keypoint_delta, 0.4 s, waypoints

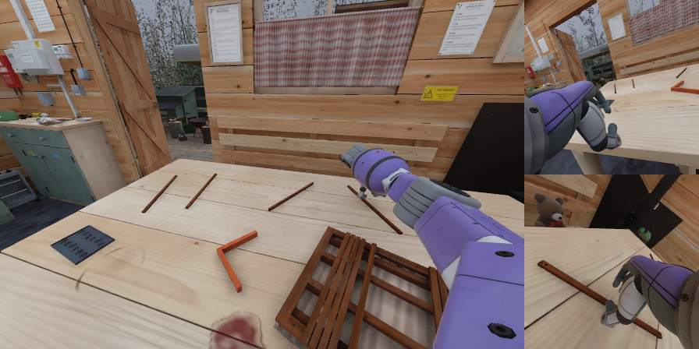R 434 397 587, 7 100 1, 99 -7 11, 18, tips 17 23 106, 17 69 108, 6 43 74, -10 40 66. L -426 301 14, 29 83 47, 21 43 -88, 12, tips 17 -28 106, 17 -67 108, 6 -43 74, -10 -41 66. Base. Head -38 26. Camera 428, 0 44 90, 100 0 0

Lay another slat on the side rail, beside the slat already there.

R501510500504500500496501499t500503500i500497500m500500500r500500500 L500500500t500499500i500500500m500500500r500500500 B500500500
